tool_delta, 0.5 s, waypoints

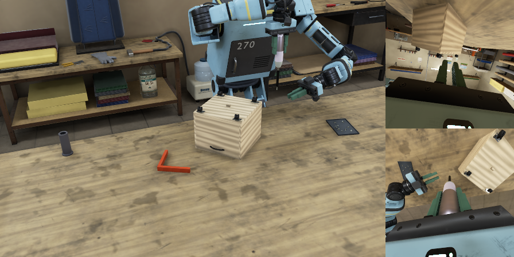R 328 467 1509, 0 100 0, -95 0 -31, 32. L 399 678 1523, -89 24 -39, 40 -2 -92, 13. Base. Camera 1622, -2 47 88, 100 5 0

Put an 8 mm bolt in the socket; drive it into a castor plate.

R454591511500500500468 L584511410504563511500 B500500500
